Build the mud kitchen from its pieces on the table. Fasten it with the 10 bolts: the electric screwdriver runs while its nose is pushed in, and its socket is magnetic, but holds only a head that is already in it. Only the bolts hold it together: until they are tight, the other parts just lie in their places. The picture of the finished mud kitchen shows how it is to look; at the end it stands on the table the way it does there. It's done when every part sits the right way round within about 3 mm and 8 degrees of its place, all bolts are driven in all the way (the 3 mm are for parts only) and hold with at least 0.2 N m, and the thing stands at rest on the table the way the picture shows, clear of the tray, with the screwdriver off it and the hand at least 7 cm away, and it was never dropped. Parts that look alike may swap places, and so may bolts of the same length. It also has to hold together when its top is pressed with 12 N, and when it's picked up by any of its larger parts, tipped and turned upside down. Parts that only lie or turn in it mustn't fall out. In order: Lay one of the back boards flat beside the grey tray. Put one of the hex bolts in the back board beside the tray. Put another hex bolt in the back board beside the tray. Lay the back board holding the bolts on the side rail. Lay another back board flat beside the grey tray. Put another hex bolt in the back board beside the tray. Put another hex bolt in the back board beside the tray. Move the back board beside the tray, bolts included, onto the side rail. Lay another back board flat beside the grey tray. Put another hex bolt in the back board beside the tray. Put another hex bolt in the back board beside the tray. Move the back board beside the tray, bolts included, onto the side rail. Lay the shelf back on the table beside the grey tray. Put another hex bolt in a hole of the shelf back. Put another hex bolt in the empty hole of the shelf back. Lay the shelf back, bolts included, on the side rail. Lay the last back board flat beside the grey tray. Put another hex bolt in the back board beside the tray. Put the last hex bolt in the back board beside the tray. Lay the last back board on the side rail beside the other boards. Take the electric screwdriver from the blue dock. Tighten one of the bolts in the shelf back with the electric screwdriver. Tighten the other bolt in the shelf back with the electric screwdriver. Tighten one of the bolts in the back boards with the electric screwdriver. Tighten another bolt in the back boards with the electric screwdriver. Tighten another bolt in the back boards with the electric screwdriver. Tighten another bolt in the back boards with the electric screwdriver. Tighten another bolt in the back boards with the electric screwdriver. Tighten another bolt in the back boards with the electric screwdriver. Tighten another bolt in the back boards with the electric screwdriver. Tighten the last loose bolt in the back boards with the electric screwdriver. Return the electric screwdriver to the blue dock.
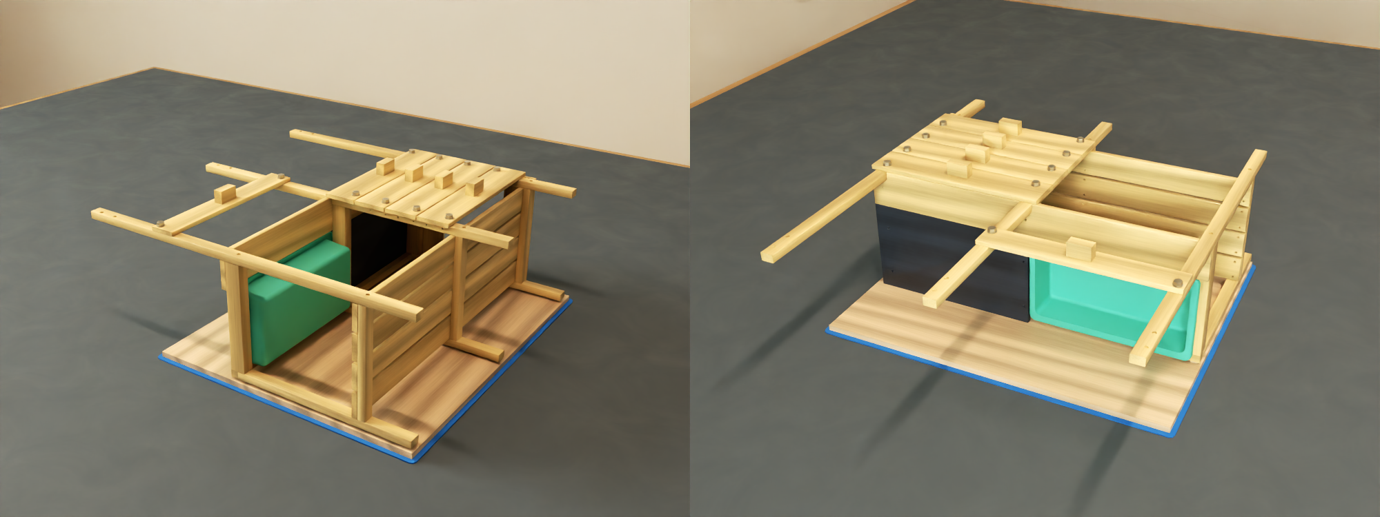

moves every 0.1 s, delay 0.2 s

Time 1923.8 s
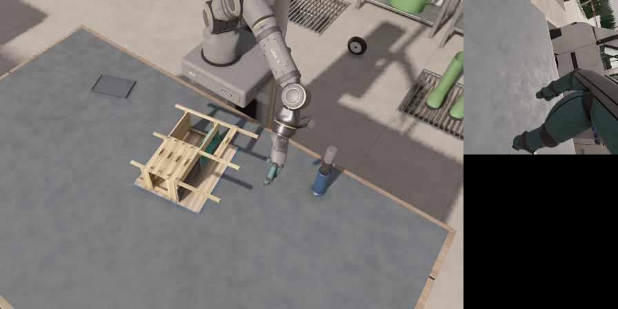C553 R531726409466594500492498400065t513502605i517577608m504583605e511655500

R552489517500487511500i500504498
R551487518499487511500i500503498
R549486519499487511500
R548486520498486511500t500501500m500499500
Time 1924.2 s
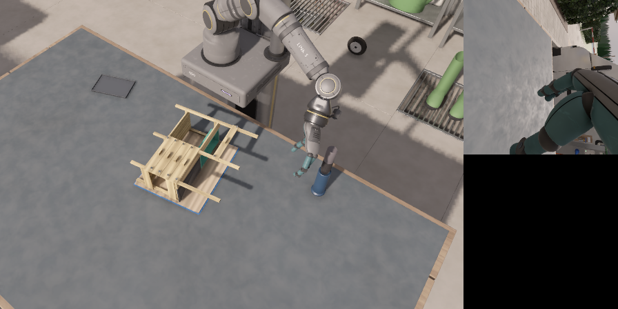C553 R550722415453588493509497400072t512497604i517580607m504582605e520658502

R548489521498486511500i501503498
R549493522497486511500t500503501i501507498
R546501525497486511500t500507501i500504499m500498500
R543509527498486510500t500511501i499500500m500496500
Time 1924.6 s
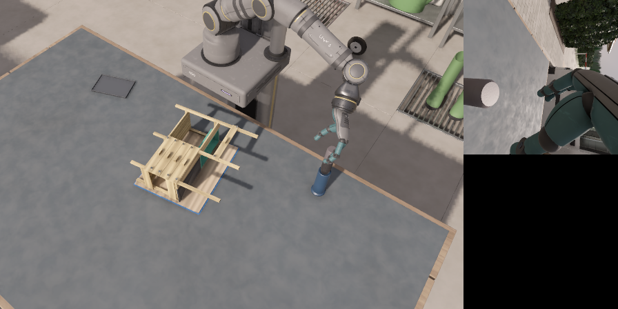C553 R568717422443580482527497404070t512498604i517579607m504581605e527661505

R538521528498487509500t501514501i500496501m500495500
R534532526499489508500t500495499i500502499m500501500
R529540524499490508500i501502498
R526543523499490507500i500502498
